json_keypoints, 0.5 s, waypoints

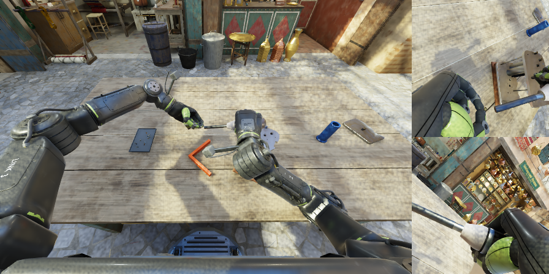R 465 -127 195, 58 -21 -78, 80 0 60, 0, tips 15 41 122, 21 47 124, 5 48 122, -12 47 122, -27 88 110. L 483 21 157, -74 -57 -35, -65 48 59, 0, tips 18 -39 106, 19 -51 108, 7 -45 63, -11 -43 56, -22 -42 51. Base. Head 0 50. Camera 100 0 569, 64 0 -77, 0 -100 0
{"right": {"points": [395.2, -101.2, 289.2, 457.3, -126.6, 189.3, 473.4, -126.6, 201.3], "thumb": [14.7, 40.7, 122.2], "index": [20.9, 47.4, 123.9], "middle": [4.6, 47.8, 121.7], "ring": [-12.0, 47.3, 121.9], "little": [-27.4, 88.2, 109.5]}, "left": {"points": [572.0, 89.6, 198.8, 476.7, 25.4, 162.6, 489.8, 15.8, 150.8], "thumb": [17.7, -39.1, 106.0], "index": [19.2, -51.3, 107.8], "middle": [6.7, -44.6, 62.8], "ring": [-10.5, -43.3, 56.3], "little": [-21.9, -41.8, 51.0]}, "base": [0.0, 0.0, 0.000], "head": [0.001, 0.872]}

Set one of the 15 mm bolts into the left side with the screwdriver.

{"right": {"points": [395.0, -100.4, 290.4, 456.9, -125.7, 190.3, 473.0, -125.7, 202.2], "thumb": [22.6, 63.7, 112.3], "index": [18.3, 24.4, 110.3], "middle": [4.9, 46.4, 121.1], "little": [-27.9, 89.3, 108.9]}, "left": {"points": [568.0, 86.3, 197.3, 472.9, 22.0, 161.0, 486.0, 12.5, 149.2], "thumb": [18.7, -43.1, 103.0], "index": [20.3, -47.5, 105.3], "ring": [-10.7, -43.5, 56.1], "little": [-21.5, -41.8, 50.9]}, "base": [0.0, 1.0, 0.000]}
